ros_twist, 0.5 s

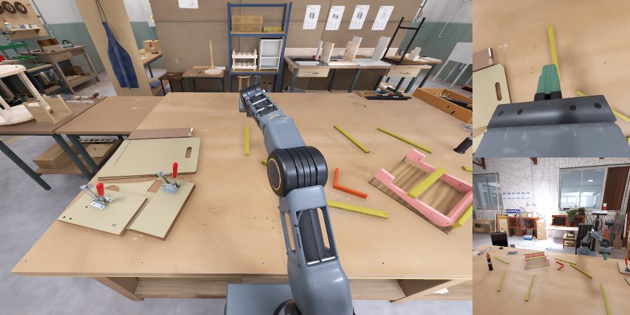R 760 110 1050, 79 -5 -61, -6 -100 0, 0. Base. Camera 25 167 1382, 76 1 -65, 1 -100 0

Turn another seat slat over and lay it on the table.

twist: {linear: {x: 0.000, y: 0.001, z: -0.040}, angular: {x: 0.00, y: 0.05, z: 0.00}}
gripper: {position: 0.038}
cmd_vel: {linear: {x: 0.000, y: 0.000}, angular: {z: 0.000}}
